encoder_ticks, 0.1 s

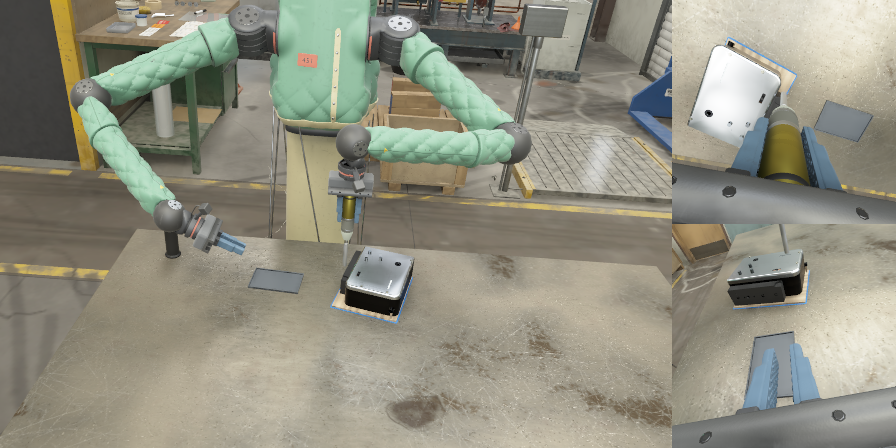R joints 58 58 -88 102 -37 39 -93, 686 -177 138, 0 91 -42, 100 0 0, 14. L joints 67 39 -71 110 74 -99 66, 722 116 282, 0 0 -100, 0 -100 0, 33. Torso joints 801. Base. Camera 2036 101 1041, -86 -1 -51, -4 100 5
2711,2711,1042,3209,1623,2486,991,14,2807,2494,1239,3300,2884,923,2801,33,801,0,0,2048

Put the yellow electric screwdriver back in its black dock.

2779,2739,998,3202,1537,2518,1073,14,2807,2447,1236,3308,2880,906,2853,0,801,0,0,2048
